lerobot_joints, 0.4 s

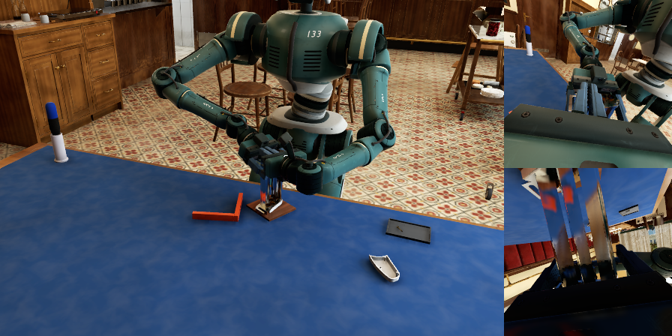R joints 64 34 -102 111 -13 -19 -102, 418 77 137, 40 85 -34, -91 43 -1, 100. L joints 48 18 -43 57 -53 104 -91, 439 44 194, -60 -80 -6, -80 60 2, 5. Torso joints 403. Base. Camera 1423 457 670, -81 -37 -44, -42 91 1
{"right_j1.pos": 64.0, "right_j2.pos": 33.6, "right_j3.pos": -101.9, "right_j4.pos": 111.2, "right_j5.pos": -13.1, "right_j6.pos": -19.3, "right_j7.pos": -101.5, "right_grip.pos": 91, "left_j1.pos": 47.7, "left_j2.pos": 17.9, "left_j3.pos": -43.5, "left_j4.pos": 56.7, "left_j5.pos": -52.8, "left_j6.pos": 104.3, "left_j7.pos": -91.1, "left_grip.pos": 5, "t1.pos": 403.5, "forward.pos": 0.0, "left.pos": 0.0, "turn_left.pos": 0.0}

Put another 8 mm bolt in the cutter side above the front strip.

{"right_j1.pos": 64.1, "right_j2.pos": 33.5, "right_j3.pos": -102.0, "right_j4.pos": 111.3, "right_j5.pos": -13.0, "right_j6.pos": -19.3, "right_j7.pos": -101.5, "right_grip.pos": 91, "left_j1.pos": 47.9, "left_j2.pos": 17.7, "left_j3.pos": -43.6, "left_j4.pos": 56.1, "left_j5.pos": -53.0, "left_j6.pos": 104.5, "left_j7.pos": -91.5, "left_grip.pos": 0, "t1.pos": 403.4, "forward.pos": 0.1, "left.pos": -0.1, "turn_left.pos": 0.0}
